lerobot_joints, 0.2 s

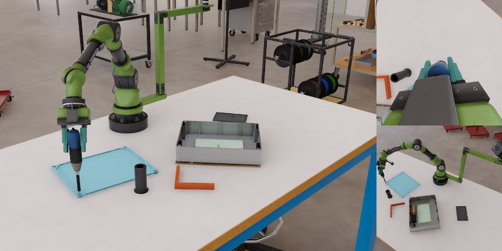R joints 52 35 -7 76 4 50 -39, 358 -481 176, 36 -30 -88, -64 -77 0, 42. Camera 1523 -1155 803, -65 65 -39, 71 71 0
{"j1.pos": 51.9, "j2.pos": 35.4, "j3.pos": -6.5, "j4.pos": 75.7, "j5.pos": 3.7, "j6.pos": 50.4, "j7.pos": -39.3, "grip.pos": 44}

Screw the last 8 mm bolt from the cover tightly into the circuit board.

{"j1.pos": 51.7, "j2.pos": 34.7, "j3.pos": -6.8, "j4.pos": 74.7, "j5.pos": 2.9, "j6.pos": 52.2, "j7.pos": -39.4, "grip.pos": 34}
